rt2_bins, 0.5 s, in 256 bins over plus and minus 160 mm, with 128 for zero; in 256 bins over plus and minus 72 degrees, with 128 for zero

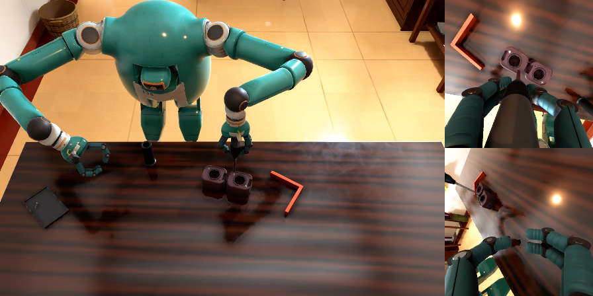R 499 -147 911, 6 70 -72, 58 -61 -54, 20, tips 0 -19 130, 12 18 131, -12 18 130. L 462 295 957, 1 2 -100, 18 -98 -1, 24, tips 0 20 145, 12 -20 147, -12 -22 147. Base. Camera 1255 255 1935, -64 0 -77, -1 100 1

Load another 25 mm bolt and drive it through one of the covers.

0 128 128 128 128 128 128 216 128 128 128 128 128 128 128 128 128 128 127 120 128 128 128 237 128 128 128 128 128 128 128 128 128 128 128 128
